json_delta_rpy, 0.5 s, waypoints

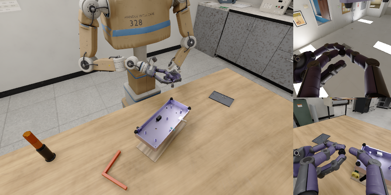R 383 -6 237, 67 67 -31, 71 -71 0, 30, tips 0 -23 146, 0 23 147. L 384 4 224, 67 -67 32, 71 71 1, 14, tips 0 15 146, 0 -15 147. Base. Camera 911 -445 717, -65 35 -68, 49 87 -2

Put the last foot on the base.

{"right": {"position": {"x": 0.5, "y": 1.0, "z": -3.1}, "thumb": {"thumb_x": 0.0, "thumb_y": -0.1, "thumb_z": 0.0}, "index": {"index_x": 0.0, "index_y": -0.4, "index_z": -0.1}}, "left": {"position": {"x": 0.0, "y": -0.1, "z": 0.0}, "grip": 0.00, "thumb": {"thumb_x": 0.0, "thumb_y": -3.4, "thumb_z": -1.2}, "index": {"index_x": 0.0, "index_y": 4.9, "index_z": -1.7}}, "base": {"forward": 0.0, "left": -0.2, "turn_left": 0.0}}
